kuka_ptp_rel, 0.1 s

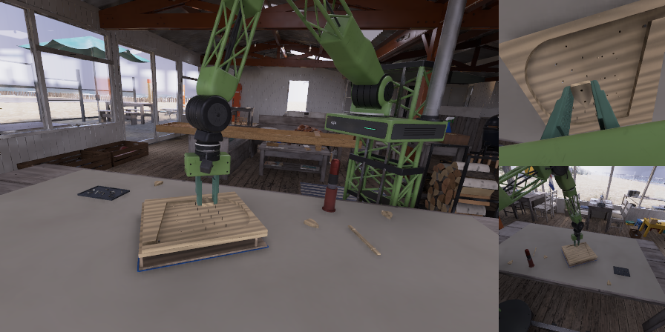R joints -17 58 102 0 19 -73, 834 233 97, 1 0 -100, 100 0 1, 31. Torso joints 816. Base. Camera 970 846 379, -37 -89 -26, -93 37 5

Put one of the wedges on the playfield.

PTP_REL {A1 0.02, A2 0.00, A3 0.01, A4 0.06, A5 0.00, A6 -0.08}
GRIP(1.1)
SET_base({forward -1.8, left 1.5, turn_left -0.45})
